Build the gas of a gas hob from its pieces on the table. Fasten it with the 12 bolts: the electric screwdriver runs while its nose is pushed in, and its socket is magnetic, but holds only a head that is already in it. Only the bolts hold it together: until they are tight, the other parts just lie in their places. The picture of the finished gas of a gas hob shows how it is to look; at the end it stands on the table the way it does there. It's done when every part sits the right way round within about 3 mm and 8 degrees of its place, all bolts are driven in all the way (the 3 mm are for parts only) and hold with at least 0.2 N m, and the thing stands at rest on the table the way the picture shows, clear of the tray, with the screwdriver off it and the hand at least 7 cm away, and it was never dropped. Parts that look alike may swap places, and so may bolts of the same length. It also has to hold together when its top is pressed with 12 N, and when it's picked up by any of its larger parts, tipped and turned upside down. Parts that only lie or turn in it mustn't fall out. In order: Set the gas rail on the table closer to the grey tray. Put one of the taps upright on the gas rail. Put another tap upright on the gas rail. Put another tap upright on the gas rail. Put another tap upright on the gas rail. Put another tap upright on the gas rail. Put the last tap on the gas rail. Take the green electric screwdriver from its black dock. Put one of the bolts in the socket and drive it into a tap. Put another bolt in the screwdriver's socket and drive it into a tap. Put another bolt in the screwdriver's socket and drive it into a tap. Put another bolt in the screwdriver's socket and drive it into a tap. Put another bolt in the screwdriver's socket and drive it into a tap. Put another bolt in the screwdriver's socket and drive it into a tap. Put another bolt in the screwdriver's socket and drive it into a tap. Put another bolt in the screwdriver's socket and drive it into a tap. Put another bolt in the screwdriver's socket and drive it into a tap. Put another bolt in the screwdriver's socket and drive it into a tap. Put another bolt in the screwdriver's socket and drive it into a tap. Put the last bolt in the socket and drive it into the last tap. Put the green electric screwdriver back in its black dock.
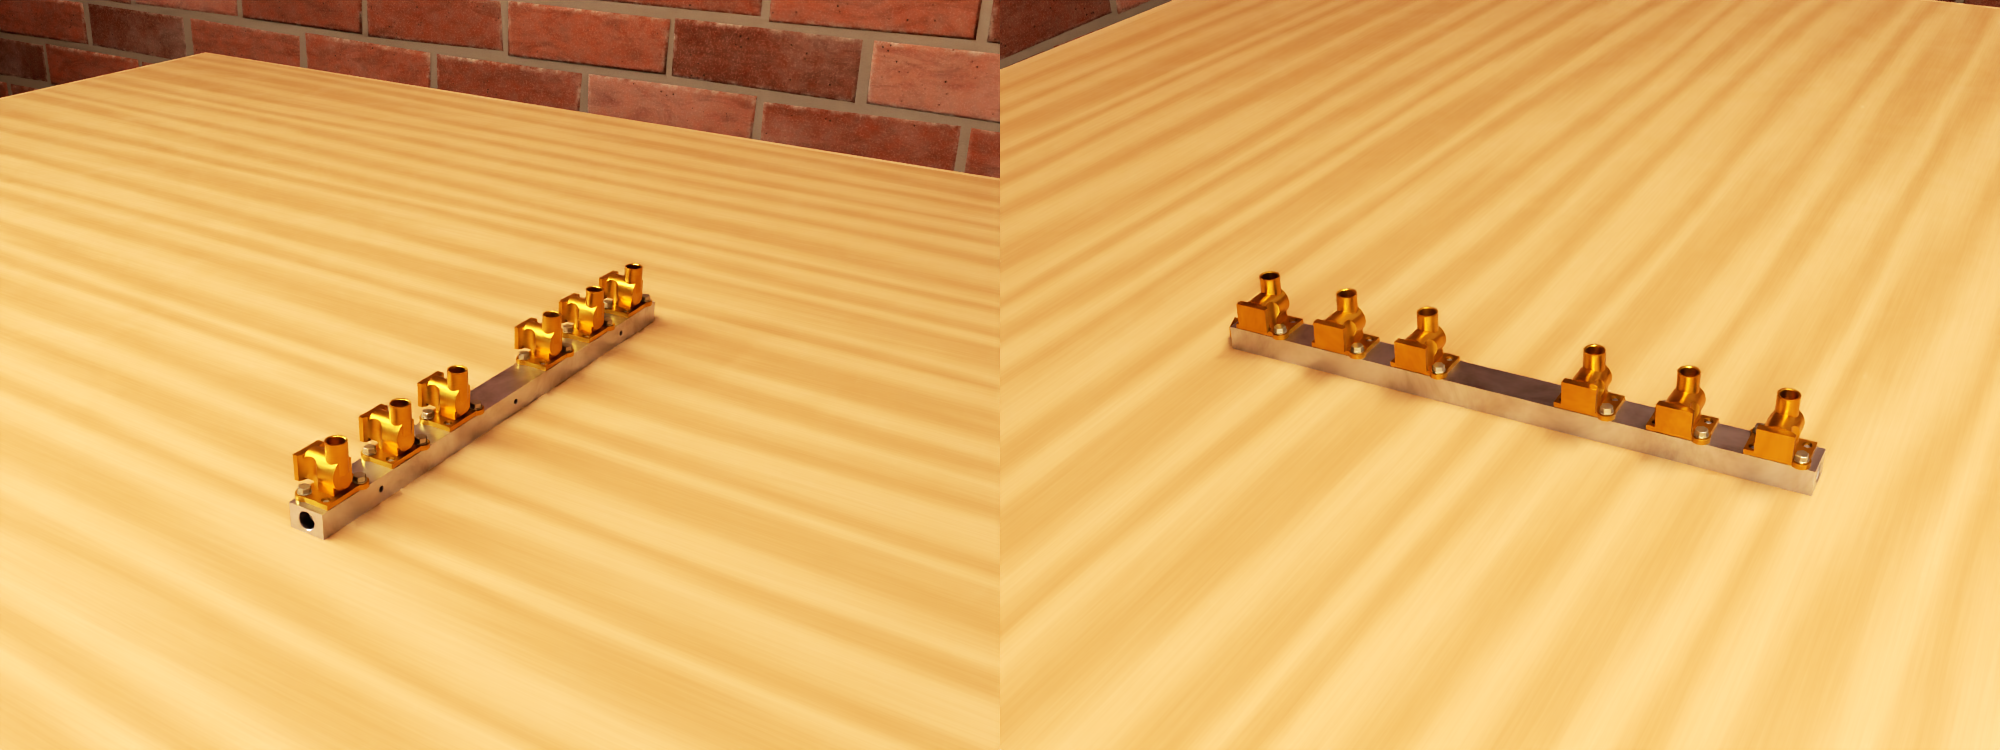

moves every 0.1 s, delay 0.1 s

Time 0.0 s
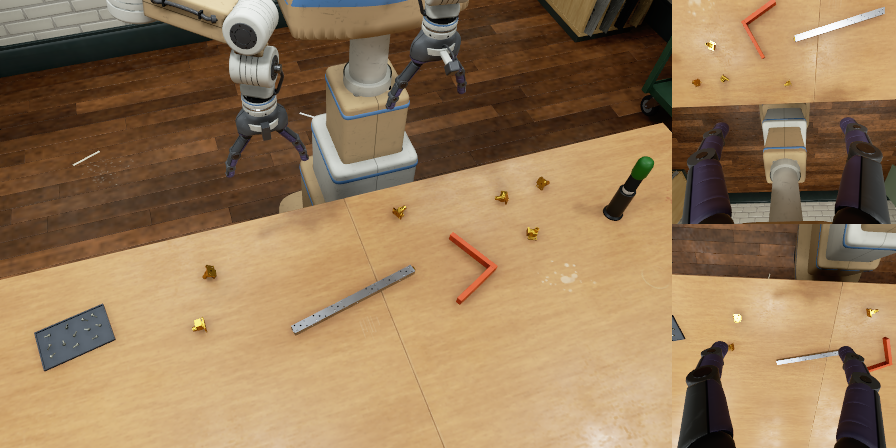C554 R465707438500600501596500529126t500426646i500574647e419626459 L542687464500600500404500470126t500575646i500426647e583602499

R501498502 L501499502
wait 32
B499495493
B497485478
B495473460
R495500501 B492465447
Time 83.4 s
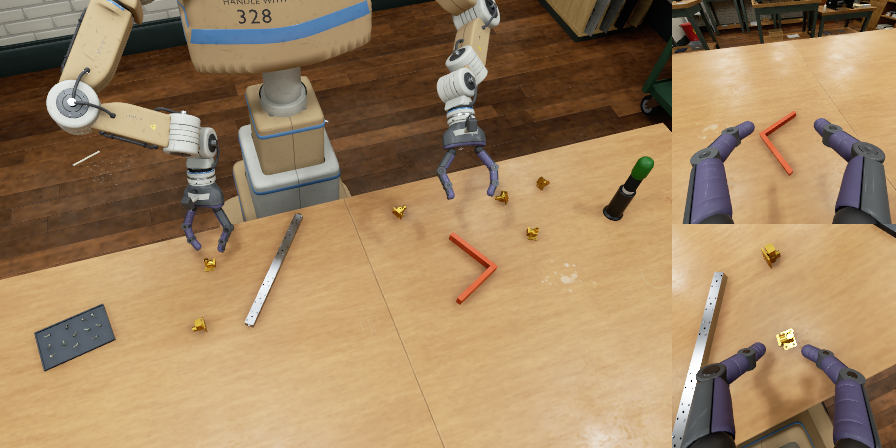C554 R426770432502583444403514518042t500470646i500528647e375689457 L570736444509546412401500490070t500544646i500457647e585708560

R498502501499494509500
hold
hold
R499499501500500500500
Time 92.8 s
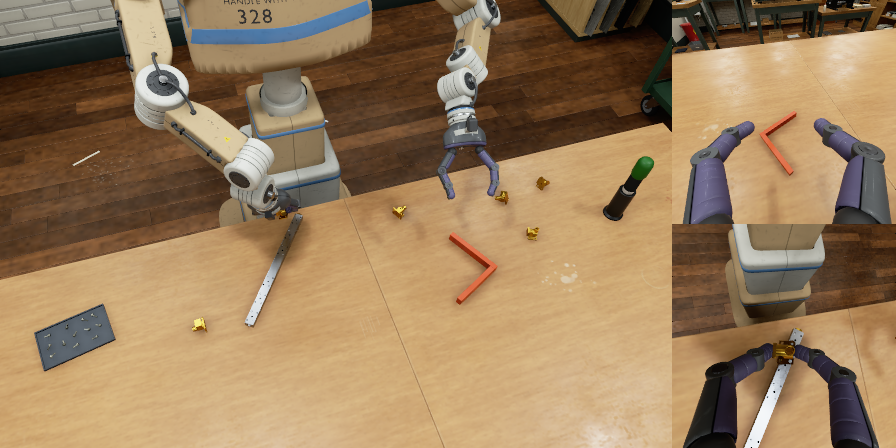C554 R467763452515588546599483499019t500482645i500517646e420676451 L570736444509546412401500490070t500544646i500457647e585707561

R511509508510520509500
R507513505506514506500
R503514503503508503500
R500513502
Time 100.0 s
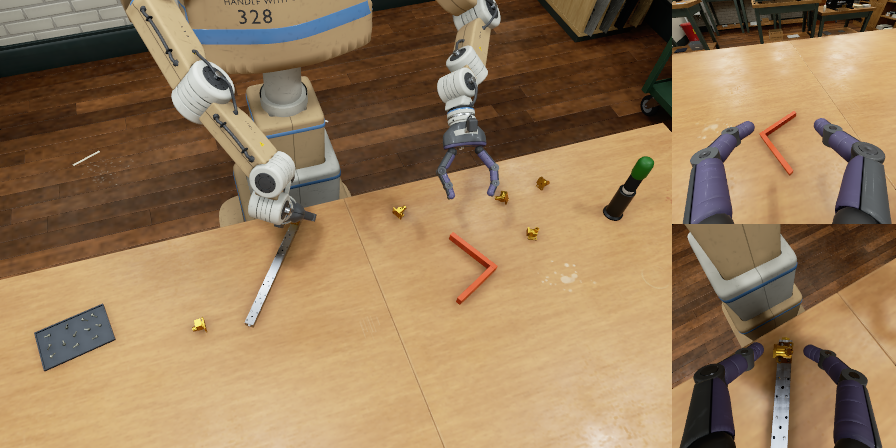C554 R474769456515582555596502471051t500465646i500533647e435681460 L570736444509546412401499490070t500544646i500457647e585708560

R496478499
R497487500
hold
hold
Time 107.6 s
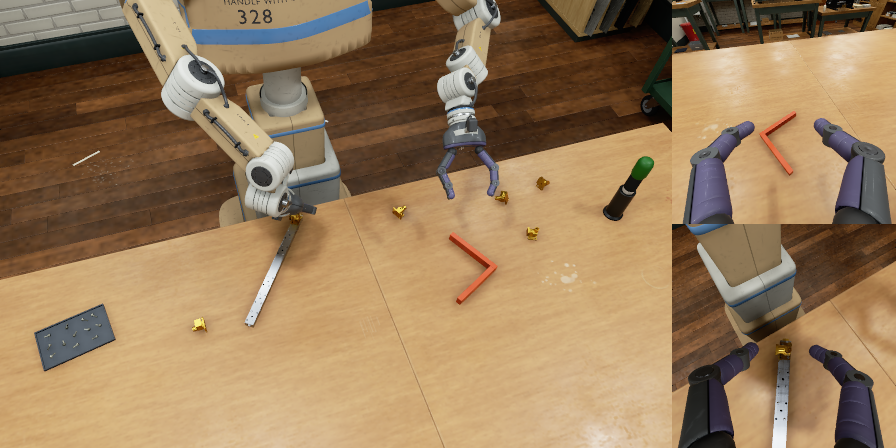C554 R473762455515582555596502471059t500462646i500538647e432675456 L570736444509546412401499490070t500544646i500457647e585708560

B497484537
B496478551
B495472563
B494468571
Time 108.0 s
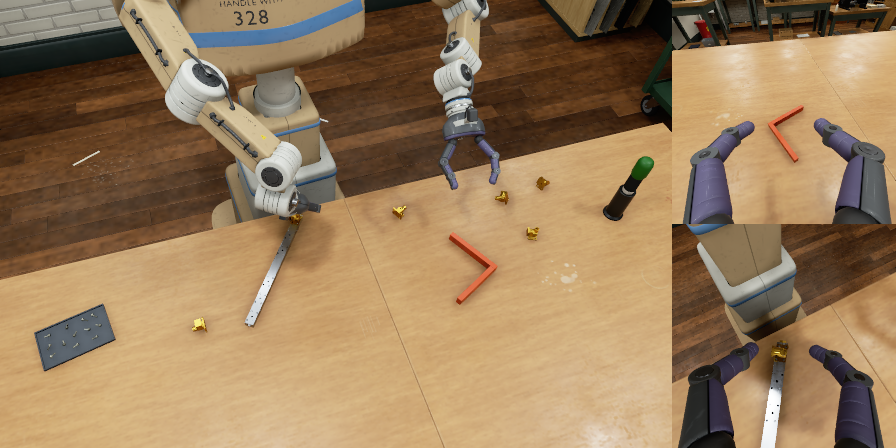C554 R476762455510582556598502480059t500462646i500538647e434675452 L573736454517546413402499480070t500544646i500457647e577708571

B494467574
B494469572
B495470568
B495474559
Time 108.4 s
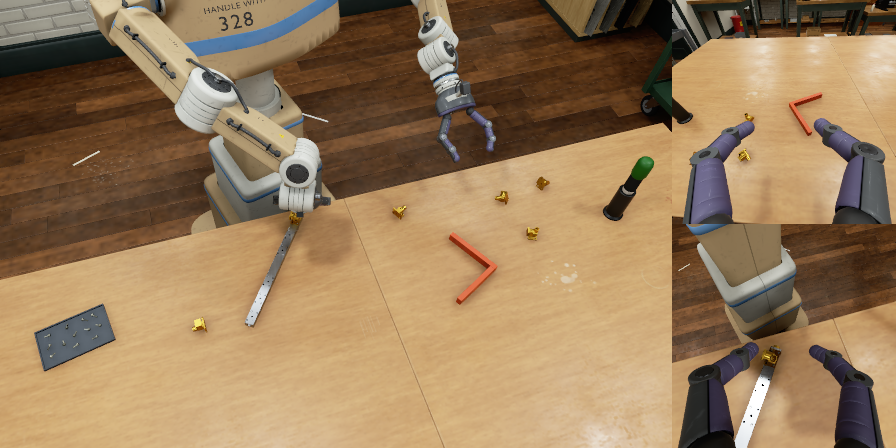C554 R480762458498582557600502501059t500462646i500538647e440675446 L576736476534546418408500461070t500544646i500457647e555708592

B496479546
B497486532
B499493515
hold
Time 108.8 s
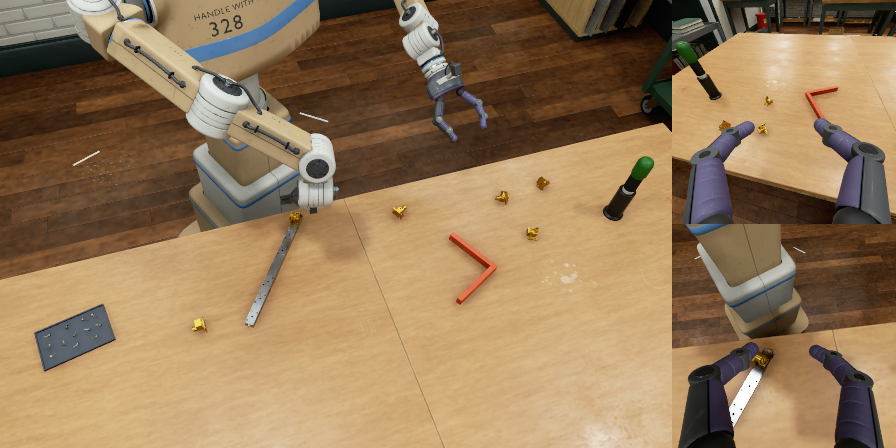C554 R483762460490582556599502515059t500462646i500538647e445675443 L575736491545546424414500449070t500544646i500457647e539708603

hold
hold
hold
hold
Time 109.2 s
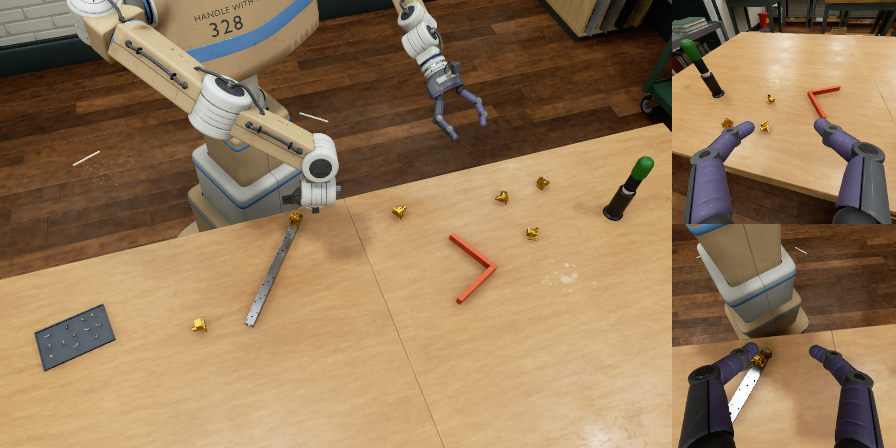C554 R483762460490582556599502515059t500462646i500538647e445675443 L575736492546546424415499448070t500544646i500457647e538708603

hold
hold
hold
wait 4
R494499497500498497500
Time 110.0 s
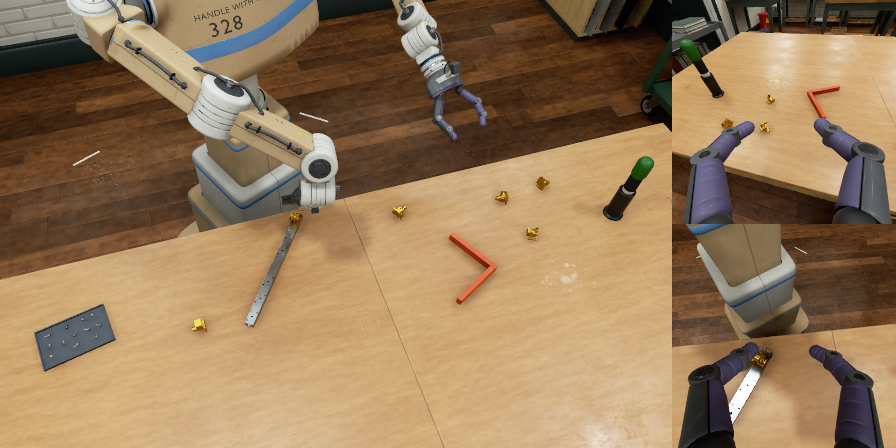C554 R483762460490582556599502515059t500462646i500538647e445675443 L575736492546546424415499448070t500544646i500457647e538708603

R489499491499495494500
R480500481498491488500
R472501471497486481500t500501500i500499500
R465501463495481475500t500505500i500490500
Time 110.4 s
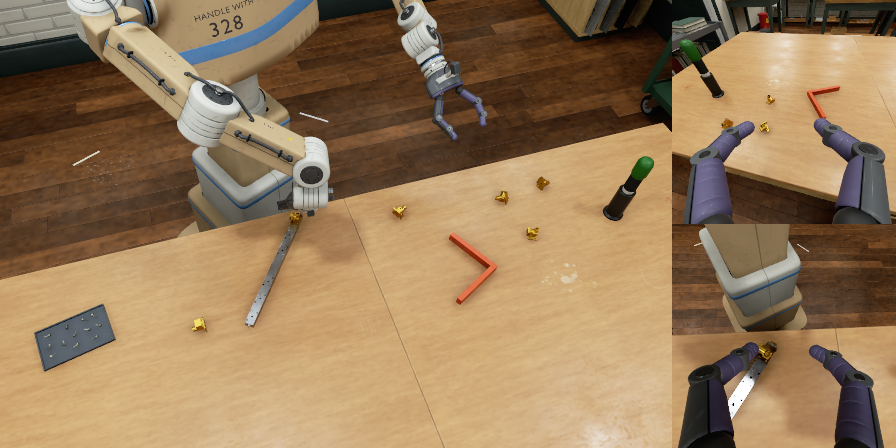C554 R479763456493584554597494522059t500462646i500538647e438674435 L575736492546546424415499448070t500544646i500457647e538708603

R462502459494478474500t500506500i500489500
R462502460493478475500i500496500
R463502460492478475500t500506499i500494499
R462502459490478475500t500511498i500489497e446489483
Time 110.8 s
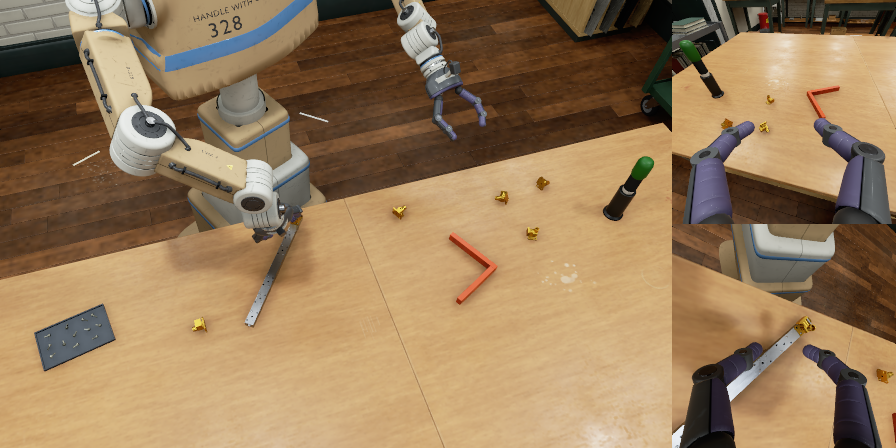C554 R465765440509588547579465550046t500467646i500530647e413671418 L575736492546546424415500448070t500544646i500457647e538708603

R462503459488478476500t500513497i500483495
R462503459487477477500t500512498i500485496
R463504460486477478500t500509498i500488497
R462503459484478478500t500495502i500509503
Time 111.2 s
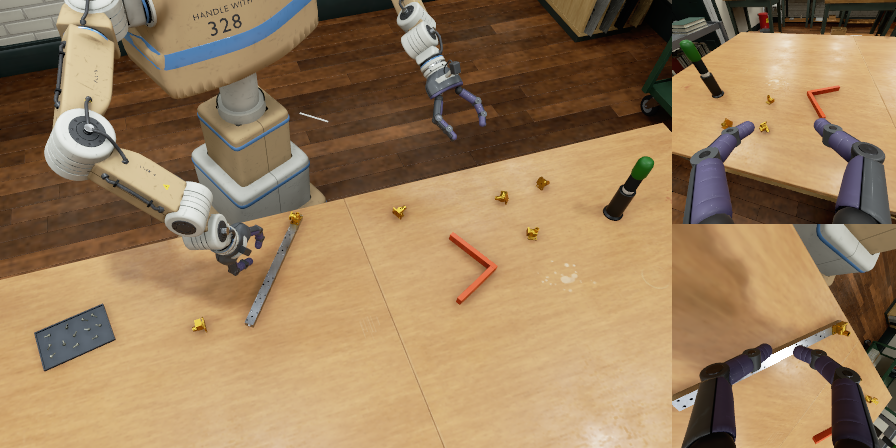C554 R450766422526589538544454577020t500480644i500516643e391667413 L575736492546546424415499448070t500544646i500457647e538707603

R462503458482478479500i500512504
R462503459481478480500e463504505
R463503459480478481500
R464504460479479482500
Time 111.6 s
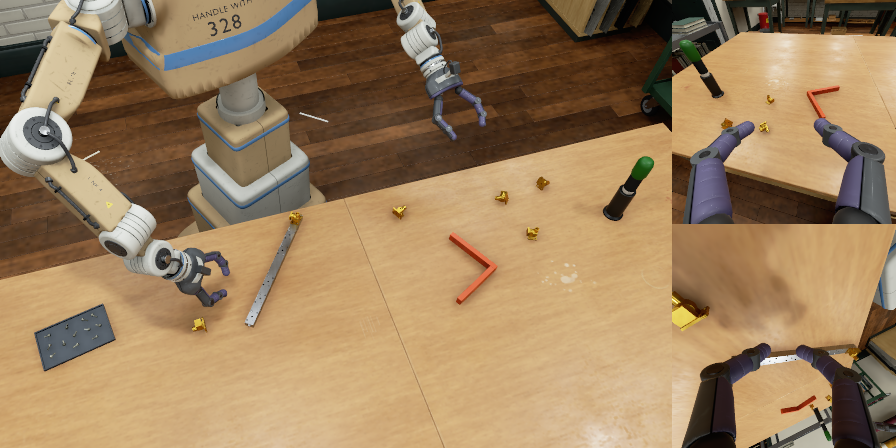C554 R435768405542587527504468595031t500476646i500523646e374667414 L575736492546546424415500448070t500544646i500457647e538707603

R466503462479481484500
R470503469482484487500
R478501477486488490500
R488500487491493494500
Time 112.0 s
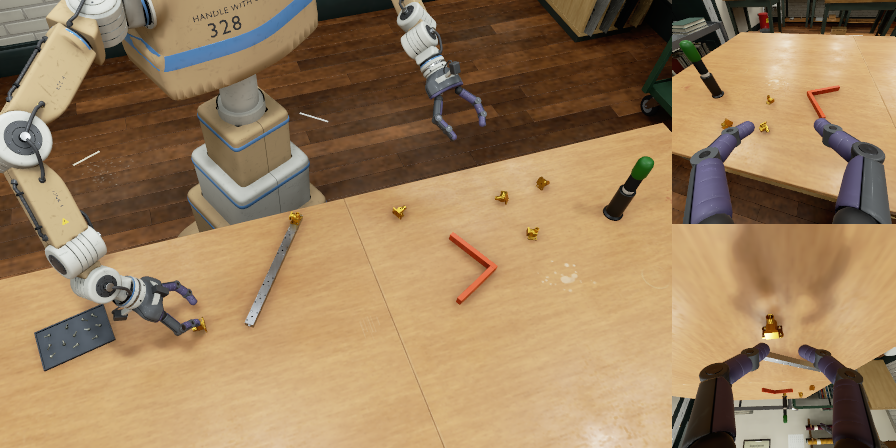C554 R421770389555582517473498596033t500475646i500525646e366670416 L575736491546546424415500448070t500544646i500457647e538708603

hold
hold
hold
hold
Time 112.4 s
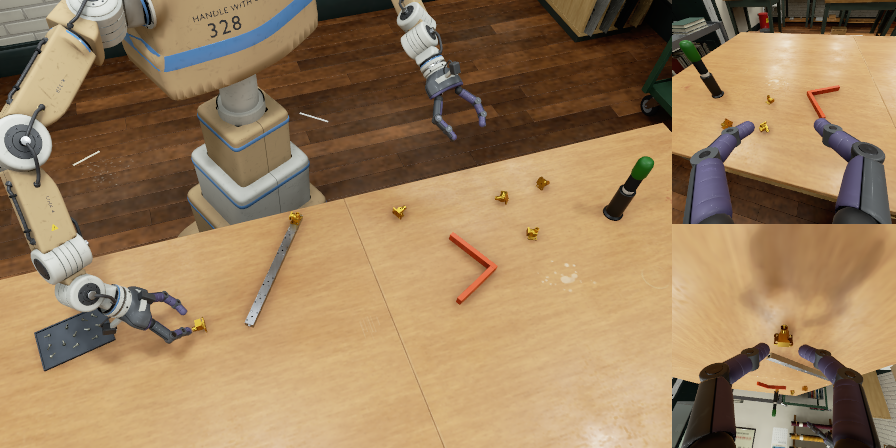C554 R418770385558580514467507594033t500475646i500525646e365672417 L575736491546546424415500448070t500544646i500457647e538708603

hold
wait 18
R501500501500501500500
R503503502
R505505502500502500500
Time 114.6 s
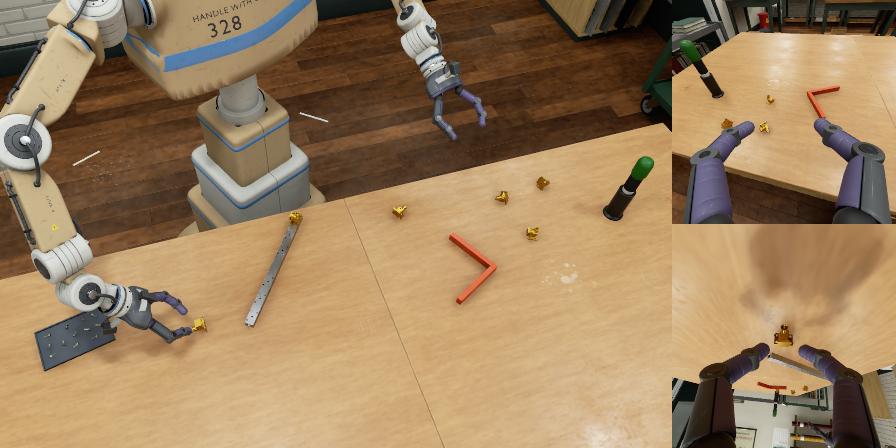C554 R418771385558580514468507594033t500475646i500525646e365672417 L575736491546546424415500448070t500544646i500457647e538708603

R506506503
R507508503
R508508503500501500500
R507507503
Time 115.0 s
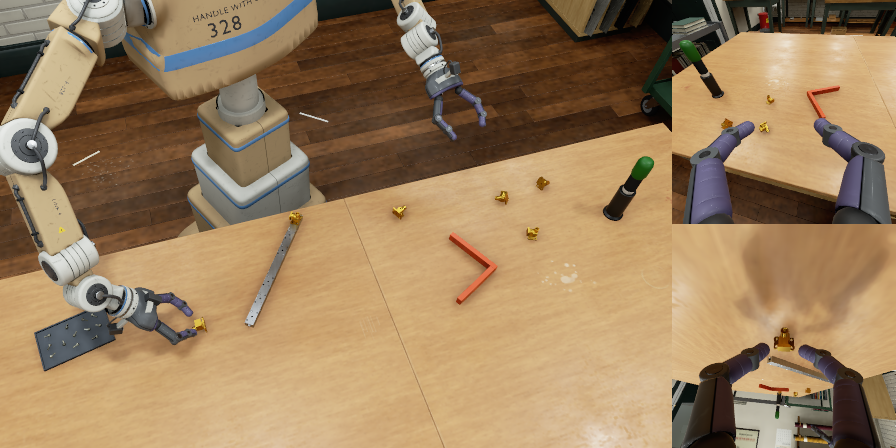C554 R420774386559580513469507595033t500475646i500525646e367674417 L575736491546546424415500448070t500544646i500457647e538708603

R505504502
R503503502
R502501501
hold
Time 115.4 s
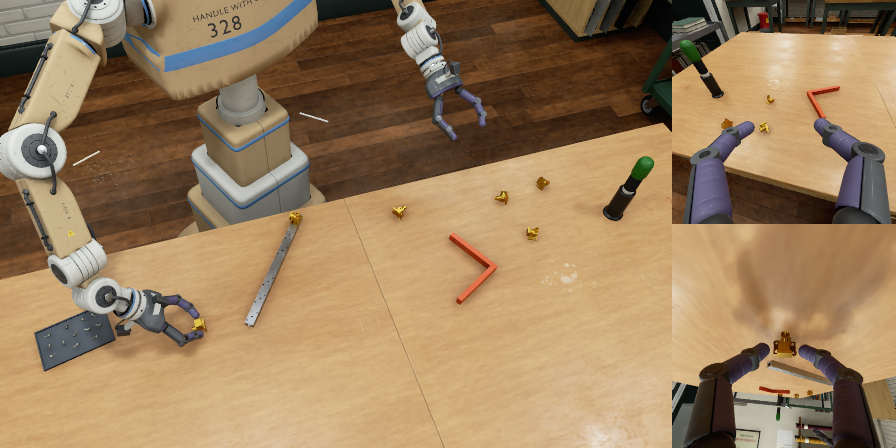C554 R423777386559580513470507595033t500475646i500525646e369677417 L575736491546546424415500448070t500544646i500457647e538708603

hold
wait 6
Rt500504500i500496500
R500499502
Rt500504500i500496500
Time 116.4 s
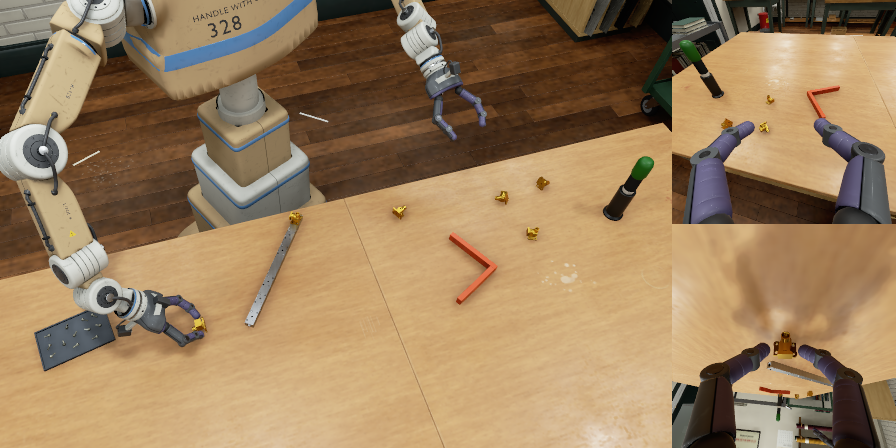C554 R423777386559580513470507595030t500477646i500524646e369677417 L575736491546546424415500448070t500544646i500457647e538708603

Rt500504500i500496500
Rt500502499i500497499
Rt500505499i500491498
Rt500509497i500486495
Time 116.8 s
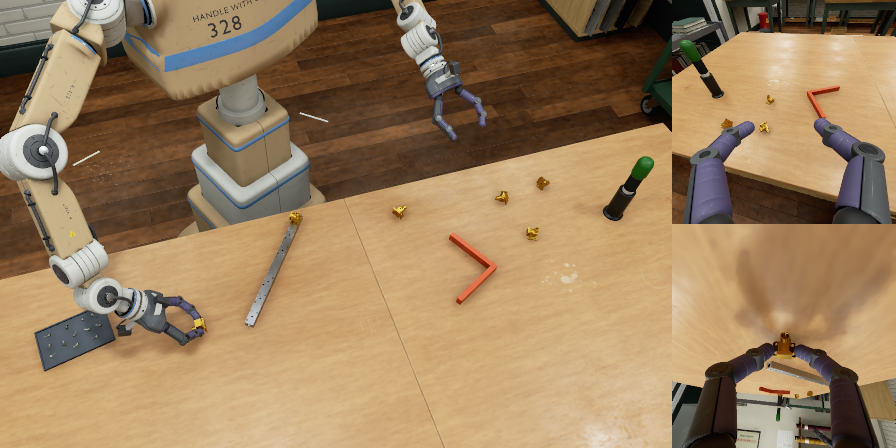C554 R423777386559580513470507595022t500481645i500519646e369677417 L575736491546546424415500448070t500544646i500457647e538708603

Rt500510497i500486495
hold
Rt500495502i500507503
Rt500499501i500501501
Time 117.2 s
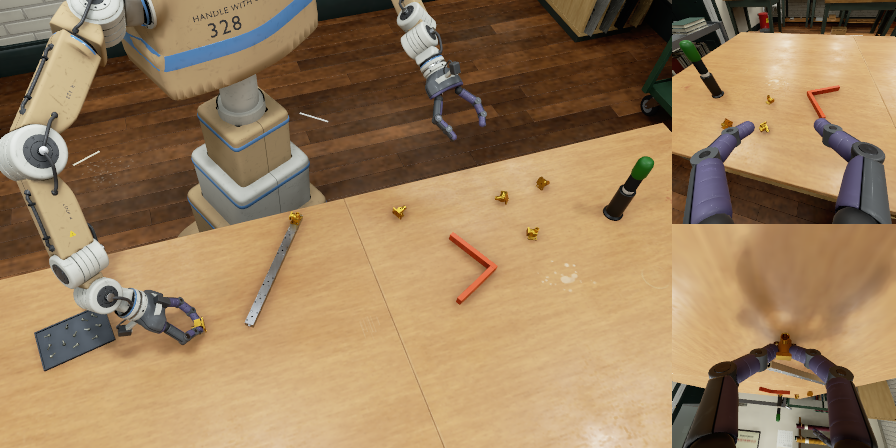C554 R423777386559580513470507595010t500486644i500512644e369677417 L575736491546546424415500448070t500544646i500457647e538708603

Rt500504499i500494499
Rt500510497i500486495
Rt500509497
Rt500509497i500488495
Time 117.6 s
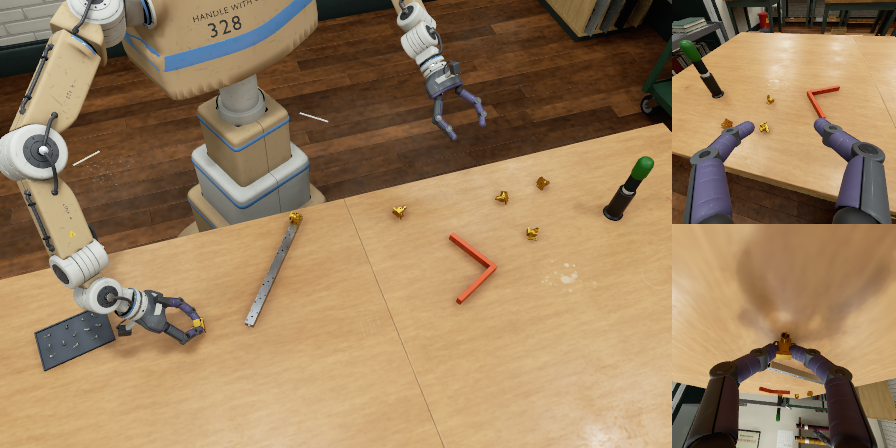C554 R423777386559580513470507595009t500486645i500512645e369677417 L575736491546546424415500448070t500544646i500457647e538708603

hold
hold
Ri500488495
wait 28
Ri500488496
hold
hold
hold
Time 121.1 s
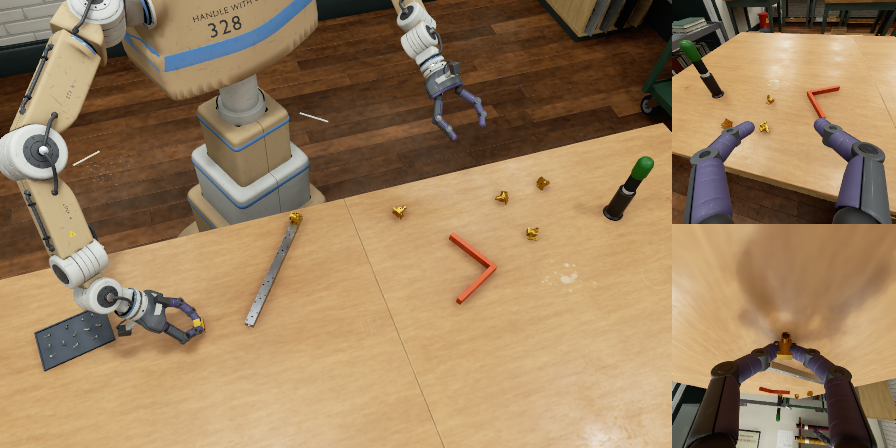C554 R423777386559580513470507595008t500487645i500512645e369677417 L575736491546546424415500448070t500544646i500457647e538708603

Ri500488495
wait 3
R500495501
R500492501500501500500
R501488501503505500500
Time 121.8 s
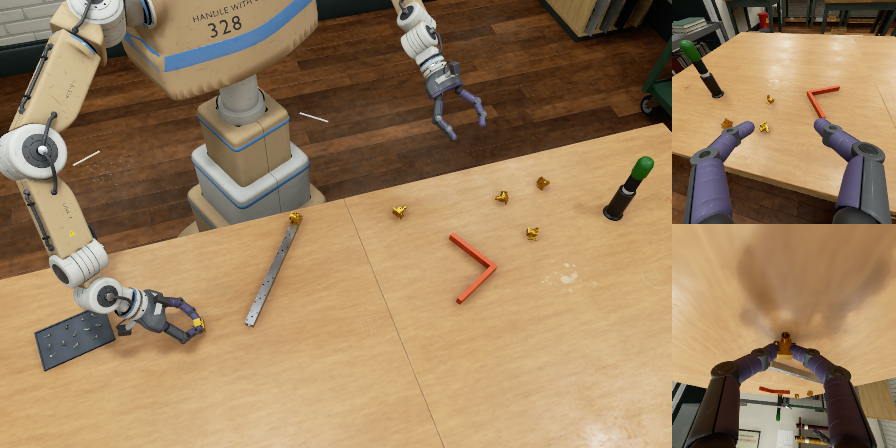C554 R423776386559580513470507595008t500487645i500512645e369677417 L575736491546546424415500448070t500544646i500457647e538708603

R503486502506511500500
R505486502511518500500
R506487503515524501500
R507488503518527501500
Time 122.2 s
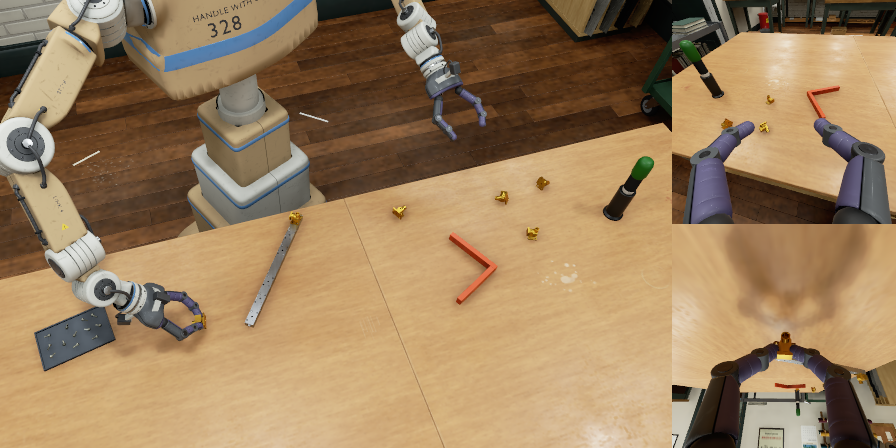C554 R425772387561579510489496599008t500487645i500512645e365674417 L575736491546546424415500448070t500544646i500457647e538708603

R508488503519529500500
R507489503520530500500
R508489504520530499500t500509497i500487495
R508490504520529499500
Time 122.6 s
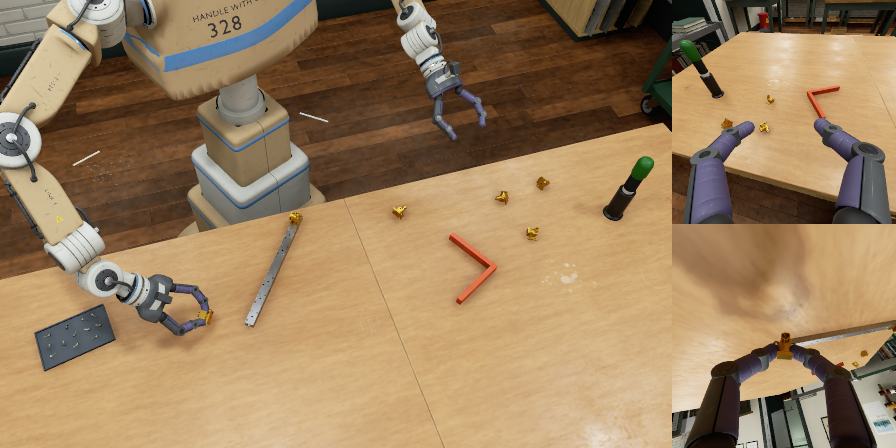C554 R428768387564577505530469590008t500487645i500512645e361673419 L575736491546546424415500448070t500544646i500457647e538708603

R508490504520528498500
R508491504521529498500i500487494
R508492504521529498500
R507492503521528497500
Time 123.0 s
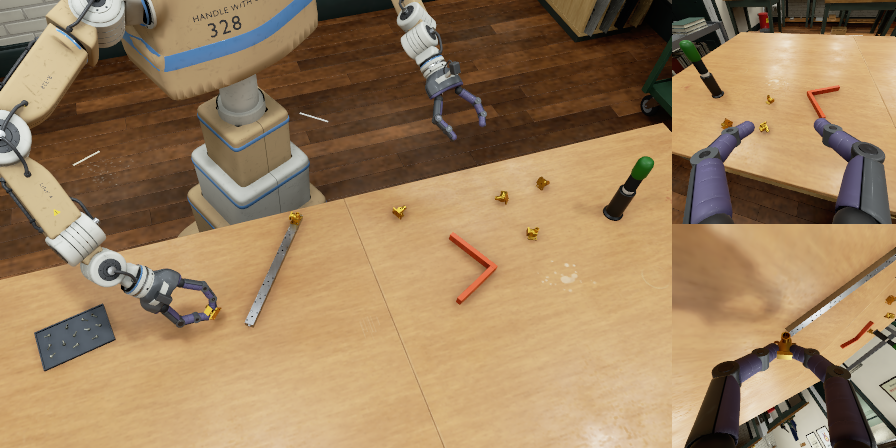C554 R432764389567574500560446559008t500487645i500511645e357673421 L575736491546546424415500448070t500544646i500457647e538708603

R507493503521529496500
R508495504521528496500
R508495504522528496500t500509496
R508496504522528495500
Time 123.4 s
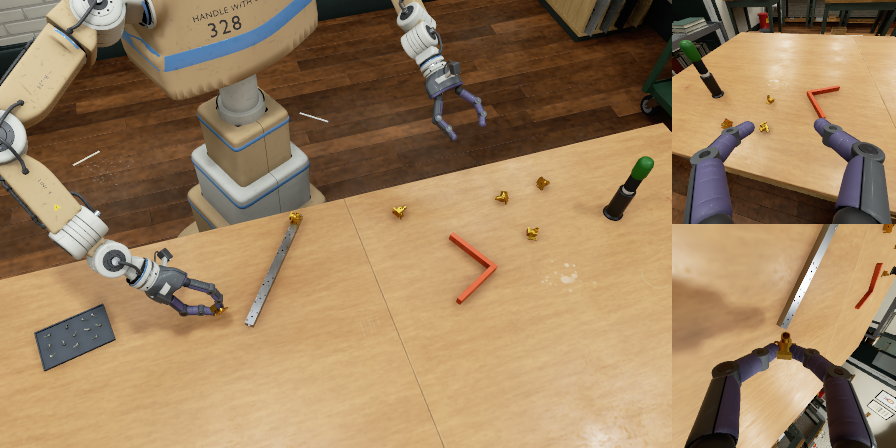C554 R435762390570572495572431513008t500487645i500511645e354674422 L575736491546546424415500448070t500544646i500457647e538708603

R507496504523528494500
R507497504522527494500e500503501
R508498503523527494500
R508499504523526493500
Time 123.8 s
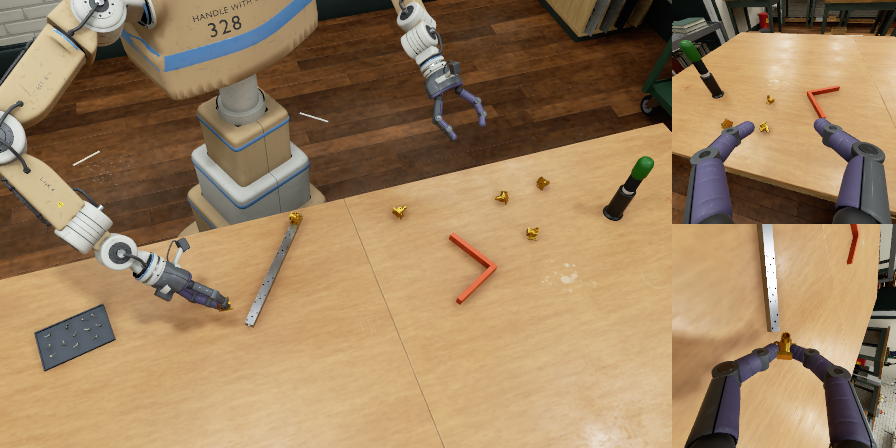C554 R439761390572569489561430463008t500487645i500511645e353676423 L575736491546546424415500448070t500544646i500457647e538708603

R507500504523526493500
R507501504523526492500
R507501504523525492500
R508502504523525491500
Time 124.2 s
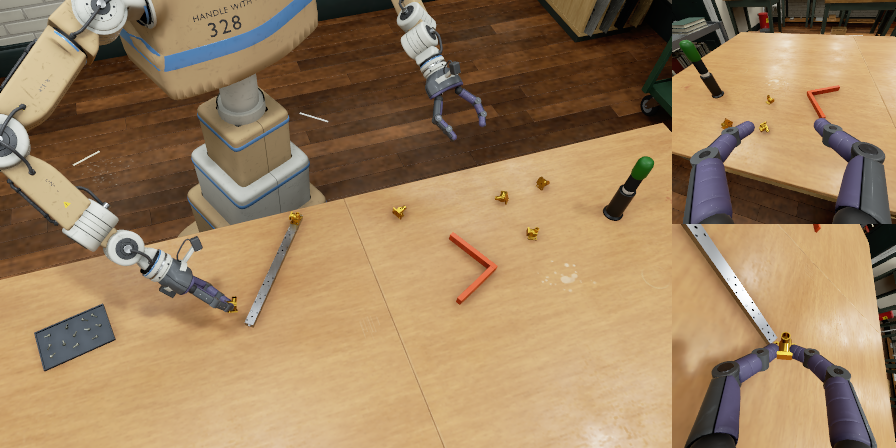C554 R442762391574565484533444424008t500487645i500511645e353678424 L575736491546546424415500448070t500544646i500457647e538708603

R508502503523525491500
R508503504524525491500
R508503503524524490500
R507505503522522490500e505510501
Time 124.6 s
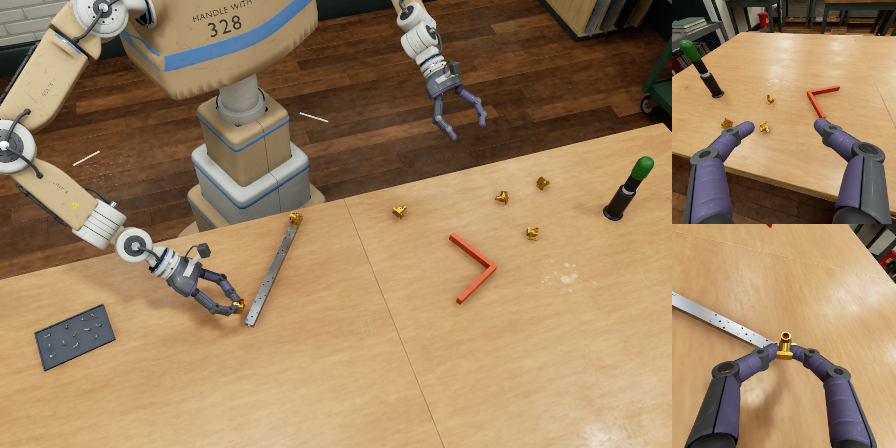C554 R445764392576562479496473404008t500487645i500511645e354682425 L575736492546546424415500448070t500544646i500457647e538708603

R506508503519520492500
R505511503514515494500i500487495
R502514502508509496500
R500514502
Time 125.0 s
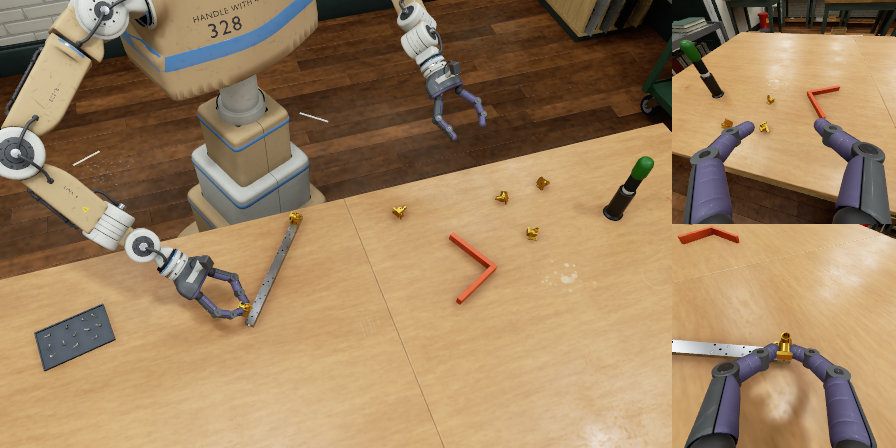C554 R448768392577559475470498405008t500487645i500511645e356687426 L575736492546546424415500448070t500544646i500457647e538708603

R499510501501501500500
R500504501
R500500501
hold
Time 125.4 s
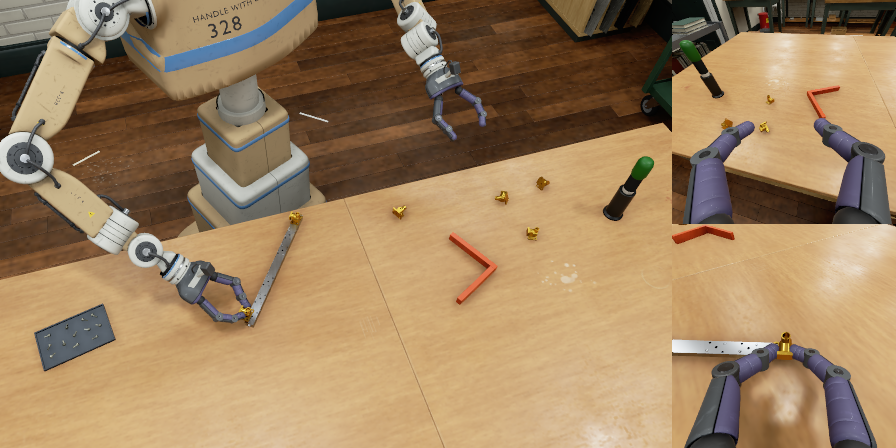C554 R448772393577559475468501405008t500487645i500511645e358691427 L575736492546546424415500448070t500544646i500457647e538708603

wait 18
R501499501
R502500501499499499500
R503501502498498498500
R503502503497498497500
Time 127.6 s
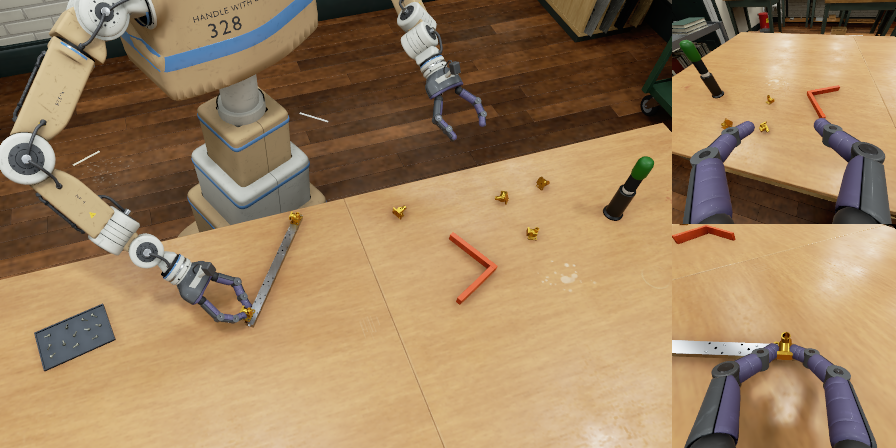C554 R448772392577558475469500405008t500487645i500511645e358691427 L575736492546546424415500448070t500544646i500457647e538708603

R503502503497499497500
R502501502498499498500
R502500502
hold
